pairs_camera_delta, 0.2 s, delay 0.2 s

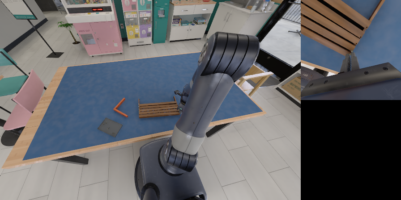R 226 84 746, 0 60 80, 60 -64 48, 6. Base. Camera 687, 0 -60 -80

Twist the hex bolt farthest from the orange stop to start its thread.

position x=-3 y=+3 z=+0 rotation rx=+0.1 ry=+14.4 rz=+19.6 grip=-3 | base forward=+0 left=+0 turn_left=+0.0
